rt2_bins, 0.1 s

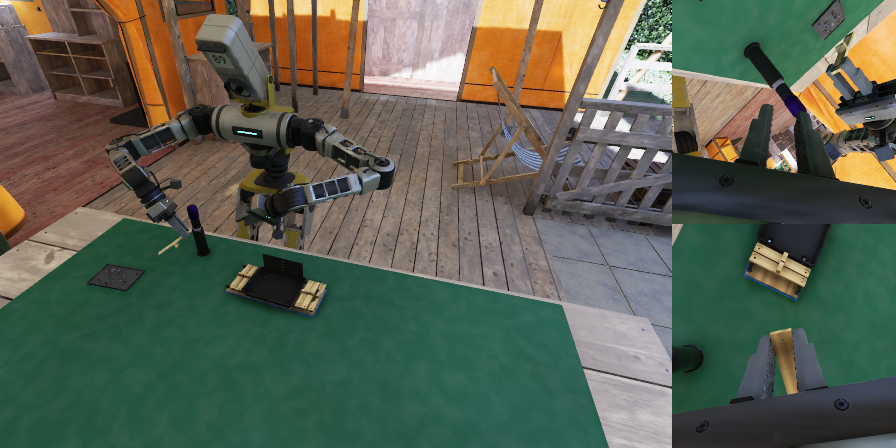R 460 -51 190, -1 58 -82, 80 49 34, 18. L 386 116 227, 0 -84 -54, 54 -45 71, 22. Base. Camera 1143 638 852, -78 -23 -59, -30 95 2

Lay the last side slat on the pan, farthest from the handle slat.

0 124 131 136 146 144 112 255 126 122 131 108 126 128 205 128 128 128
